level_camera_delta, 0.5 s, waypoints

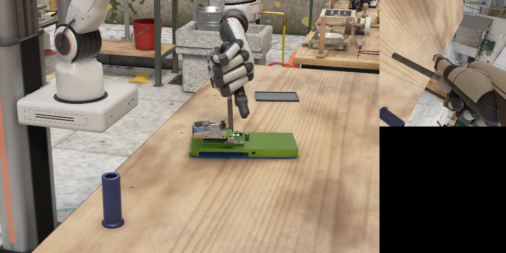R 21 403 1333, -74 46 -49, 62 20 -76, 0, tips 93 135 113, 31 56 100, 8 53 86, -16 52 83, -41 62 93. Base. Camera 1415, 0 34 94, 100 0 0

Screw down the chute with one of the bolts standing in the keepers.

R533542674519489499500t498500501i500500497m500502498r500501497l500501499
